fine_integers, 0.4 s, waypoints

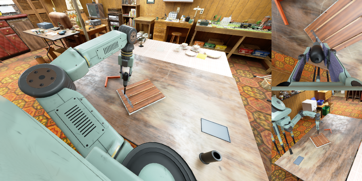R 612 320 960, -9 8 -99, 34 -93 -11, 36. Base. Head 28 47. Camera 226 38 1337, 60 32 -73, 47 -88 0
61165,32022,96030,-29954,-5367,1207,3568,0,0,0,4919,8222

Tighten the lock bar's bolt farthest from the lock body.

64744,28910,95192,-27704,-5084,3498,0,-3,10,-1,4935,8217
